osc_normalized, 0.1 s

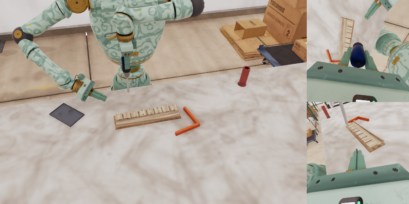R 381 -188 832, 37 83 -41, 92 -38 6, 2. L 406 -67 1037, 0 -2 -100, -100 -1 0, 37. Base. Camera 1365 -165 1711, -71 16 -69, 22 98 0

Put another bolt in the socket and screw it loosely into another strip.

[0.001, 0.096, 0.022, 0.135, -0.028, -0.010, 1.00, 0.000, 0.000, 0.000, 0.000, 0.000, 0.000, 0.51, 0.000, 0.000, 0.000]
